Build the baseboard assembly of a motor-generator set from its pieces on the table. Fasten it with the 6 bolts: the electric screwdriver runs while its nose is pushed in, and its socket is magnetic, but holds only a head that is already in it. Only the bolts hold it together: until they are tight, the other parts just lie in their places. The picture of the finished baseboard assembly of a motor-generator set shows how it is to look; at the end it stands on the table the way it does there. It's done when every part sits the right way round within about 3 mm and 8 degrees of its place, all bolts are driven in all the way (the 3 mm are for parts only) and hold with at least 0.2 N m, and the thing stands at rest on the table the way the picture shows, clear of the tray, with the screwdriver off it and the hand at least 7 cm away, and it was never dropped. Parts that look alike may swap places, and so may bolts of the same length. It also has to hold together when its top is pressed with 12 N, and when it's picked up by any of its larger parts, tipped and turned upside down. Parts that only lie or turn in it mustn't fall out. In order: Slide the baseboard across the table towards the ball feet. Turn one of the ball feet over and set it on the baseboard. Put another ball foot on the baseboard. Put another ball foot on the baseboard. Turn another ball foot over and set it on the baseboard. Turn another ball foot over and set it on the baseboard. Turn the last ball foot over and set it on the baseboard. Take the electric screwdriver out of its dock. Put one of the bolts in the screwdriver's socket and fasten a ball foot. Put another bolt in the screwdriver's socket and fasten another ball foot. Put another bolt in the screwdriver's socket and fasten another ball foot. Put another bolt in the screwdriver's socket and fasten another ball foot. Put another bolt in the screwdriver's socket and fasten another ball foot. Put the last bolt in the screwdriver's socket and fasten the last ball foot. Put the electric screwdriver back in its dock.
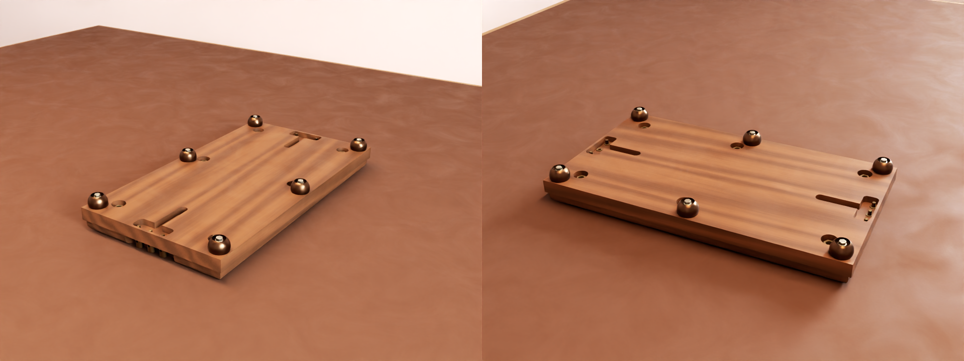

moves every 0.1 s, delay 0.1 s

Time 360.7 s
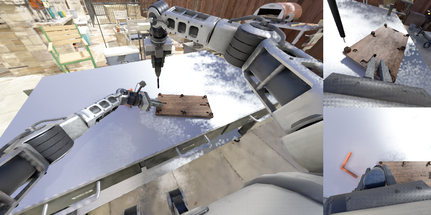C546 R495562387496594533599500512034e551520321 L499606362582549529534500406014e428562280 E482545

R502513507 L500505499
R500507502
R500502500
hold
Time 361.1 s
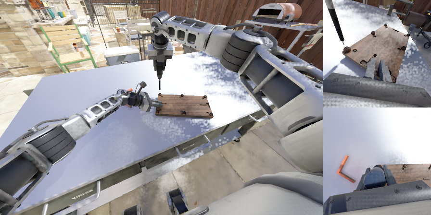C545 R496567390496594533599500511034e550523322 L499606363582548530534500406014e429563281 E482545

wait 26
R500500500
R500501499
R500503498
R500503497
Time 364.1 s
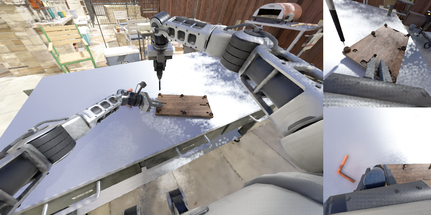C545 R496567390496594533599500511034e551523322 L499606363582548530534500406014e429563281 E482545

R500503498
R500503499
R500504499
R500504499
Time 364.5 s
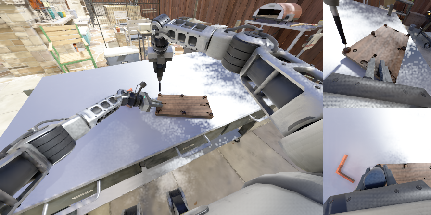C545 R496569389496594533599500511034e552524322 L499606363582548530534500406014e429563281 E482545

R500504499
R499504499
R500504499
R500504499
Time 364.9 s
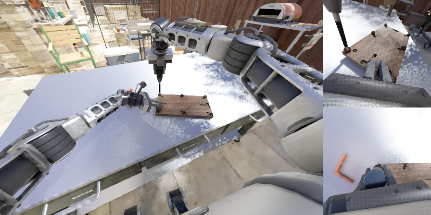C545 R496571388496594533599500511034e552525322 L499606363582548530534500406014e429563281 E482545

R500504500
R499503501
R500500500 L500500500500500500500
hold
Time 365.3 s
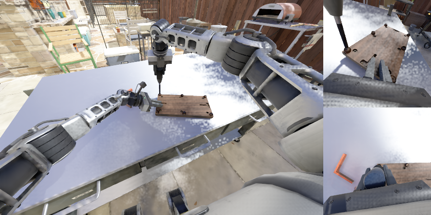C545 R496572388496594533599500511034e552526322 L499606363582548530534500406014e429563280 E482545

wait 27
R500502500
R500503500
R500504500
R500505500
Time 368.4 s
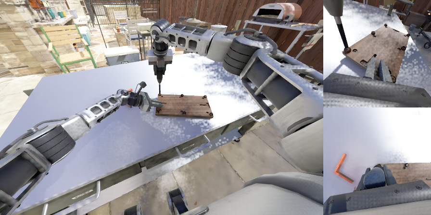C545 R496572388496594533599500511034e553526322 L499606363582548530534500406014e429563280 E482545

hold
R500505500
hold
R500505500
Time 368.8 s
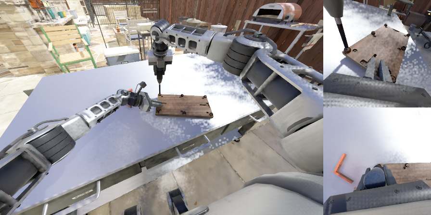C545 R496573388496594534599500511034e553526322 L499606363582548530534500406014e429563280 E482545

R500505500
hold
R500505500
R500506500
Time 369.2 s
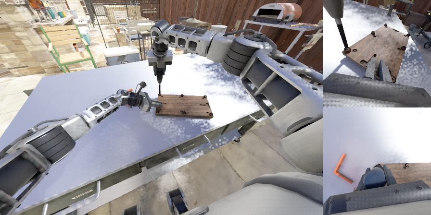C545 R496573388496594534599500511034e553526322 L499606363582548530534500406014e429563281 E482545

hold
hold
hold
hold
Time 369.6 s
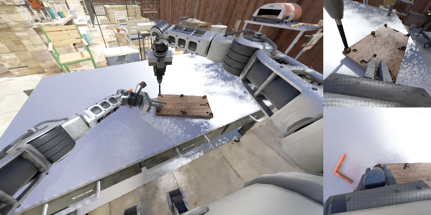C545 R496573388496594534599500511034e553526322 L499606363582548530534500406014e429563281 E482545

R500506500
hold
hold
L500501501
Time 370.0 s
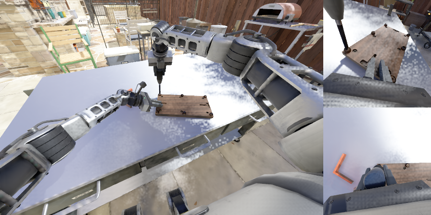C545 R496573388496594534599500511034e553526322 L499606363582548530534500406014e429563281 E482545

hold
hold
R500506500
hold
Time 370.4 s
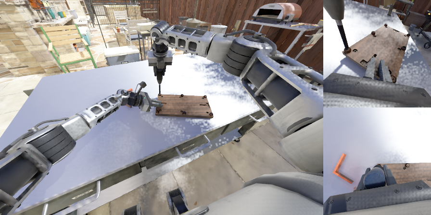C545 R496573388496594534599500511034e553526322 L499606363582548530534500406014e429563281 E482545

hold
hold
hold
R500506500
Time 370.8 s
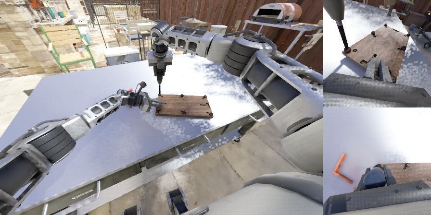C545 R496574388496594534599500511034e553526322 L499606363582548530534500406014e429563281 E482545

hold
hold
hold
hold
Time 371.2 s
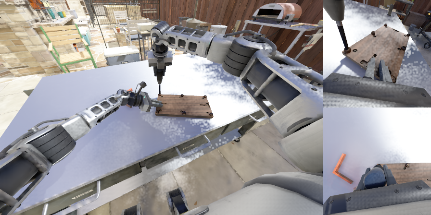C545 R496574388496594534599500511034e553526322 L499606363582548530534500406014e429563281 E482545

R500506500499501500500
hold
hold
hold
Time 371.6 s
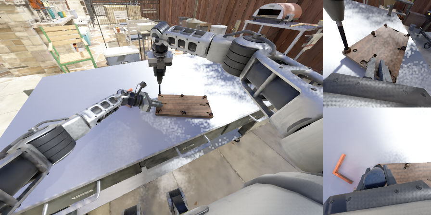C545 R496574388497594534599500511034e553526322 L499606363582548530534500406014e429563281 E482545

hold
hold
R500506500
hold
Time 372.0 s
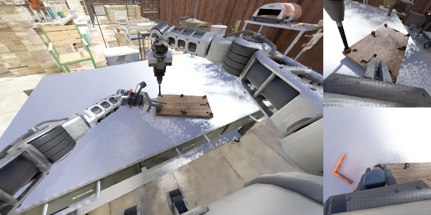C545 R496574388497594534599500511034e553527322 L499606363582548530534500406014e429563281 E482545

hold
hold
hold
R500506500
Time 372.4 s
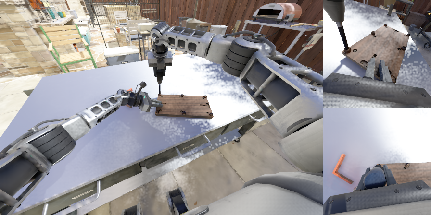C545 R496574388496594534599500511034e553527322 L499606363582548530534500406014e429563281 E482545

hold
hold
hold
hold
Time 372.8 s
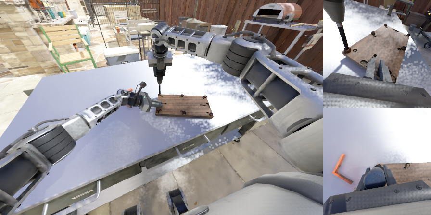C545 R496574388497594534599500511034e553527322 L499606363582548530534500406014e429563281 E482545

hold
hold
hold
hold
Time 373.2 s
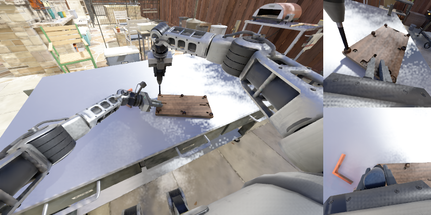C545 R496574388496594534599500511034e553527322 L499606363582548530534500406014e429563281 E482545

hold
hold
hold
hold
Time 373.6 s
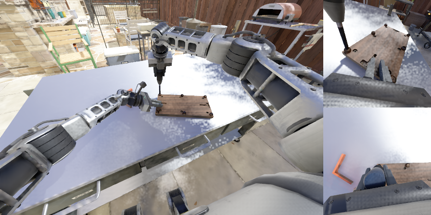C545 R496575388497594534599500511034e553527322 L499606363582548530534500406014e429563281 E482545

hold
hold
hold
hold
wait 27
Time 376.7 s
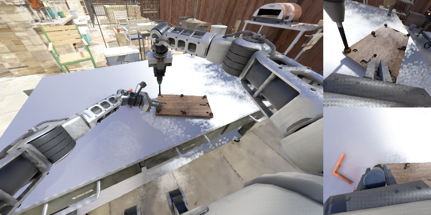C545 R496575388497594534599500511034e553527322 L499606363582548530534500406014e429563281 E482545

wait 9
L500501500
R501504500 L500503500
R501503500 L500505501
R501500500
R500497501
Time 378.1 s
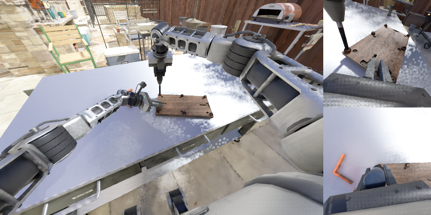C545 R496574388496594534599500511034e553526322 L499606363583547530534500406014e430563281 E482545

R500494501
R500490500
R501486500
R500487500 L499502499
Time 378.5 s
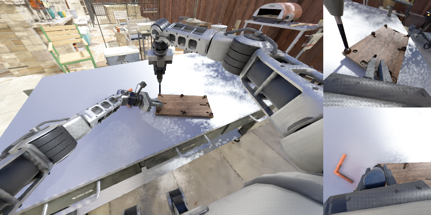C545 R496571388496594533599500511034e552525322 L499606363583547530534500406014e430563281 E482545

R499484501 L498495499
R499482500 L493487498498499502500
R500485499 L482482495495498503500
R500490500 L469485490492497505500
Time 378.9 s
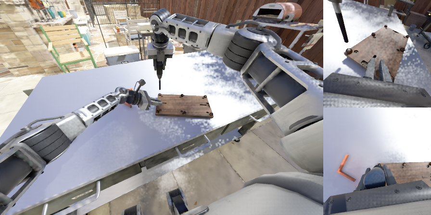C546 R496564388496594533599500511034e551522322 L495601362581551530536498407014e423560280 E482545

R499495500 L458490486490495506500
L453494484489494507500
L452495483488494507500
L453495482488494507500
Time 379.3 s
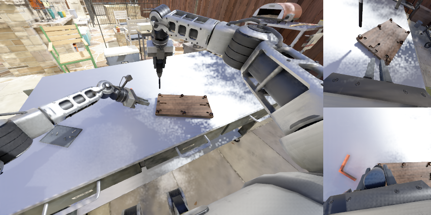C546 R496563388496594533599500511034e551521322 L478598356574562528543489411014e410554277 E482545

L452495483489493508500
L451496484490493508500
L451497484490492508500
L452499483490492508500
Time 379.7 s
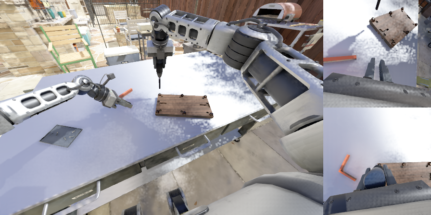C546 R496563388496594533599500511034e551521322 L456596349563574524555480419014e396545270 E482545

L453499483490492508500e482481485
L453499483490492509500
L453499483491491509500
L452500483491491509500
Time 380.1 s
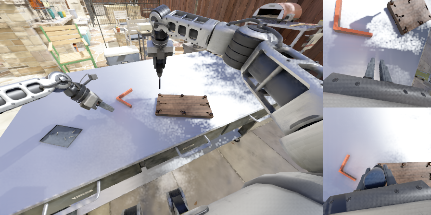C546 R496563388496594533599500511034e551521322 L435596341549585520568477430014e388538263 E482545

L451501483491491509500
L451500482491491508500
L451500482491491509500
L451500483492490509500
